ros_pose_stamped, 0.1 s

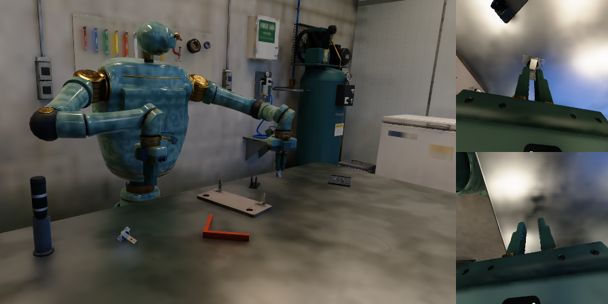R 392 -165 109, 0 -1 -100, 99 16 0, 22. L 509 358 105, 0 0 -100, 37 93 0, 10. Base. Camera 1355 -698 447, -72 66 -21, 66 75 4
right_pose: {position: {x: 0.3920, y: -0.1648, z: 0.1086}, orientation: {x: 0.648, y: 0.762, z: -0.003, w: 0.004}}
right_gripper: {position: 0.0225}
left_pose: {position: {x: 0.5091, y: 0.3575, z: 0.1055}, orientation: {x: 0.189, y: 0.982, z: -0.001, w: 0.000}}
left_gripper: {position: 0.0104}
base: {forward: 0.0000, left: 0.0000, turn_left: 0.000}

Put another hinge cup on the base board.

right_pose: {position: {x: 0.3921, y: -0.1651, z: 0.1085}, orientation: {x: 0.648, y: 0.761, z: -0.003, w: 0.004}}
left_pose: {position: {x: 0.5259, y: 0.3126, z: 0.1075}, orientation: {x: 0.271, y: 0.963, z: -0.001, w: -0.001}}
left_gripper: {position: 0.0004}
